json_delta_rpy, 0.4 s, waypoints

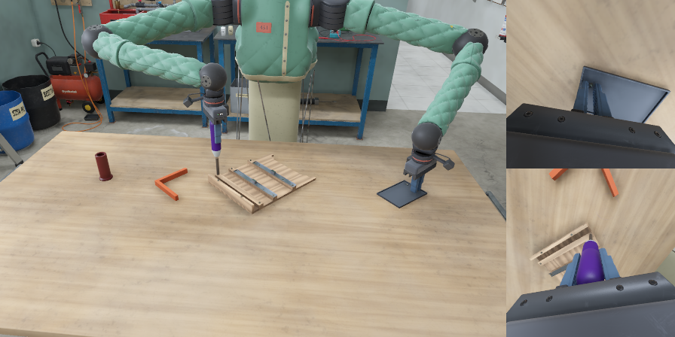R 668 -162 175, 0 -1 -100, -87 -50 0, 33. L 670 535 17, -8 9 -99, 64 -76 -12, 11. Base. Camera 1798 80 760, -85 -9 -53, -10 99 0

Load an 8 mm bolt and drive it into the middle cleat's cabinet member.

{"right": {"position": {"x": -0.5, "y": -0.7, "z": -5.2}, "rotation": {"roll": -0.1, "pitch": -0.1, "yaw": 0.0}, "grip": 0.00}, "left": {"position": {"x": -4.3, "y": -2.8, "z": 9.3}, "rotation": {"roll": -3.7, "pitch": -3.2, "yaw": 0.1}}, "base": {"forward": 0.1, "left": -0.5, "turn_left": 0.0}}
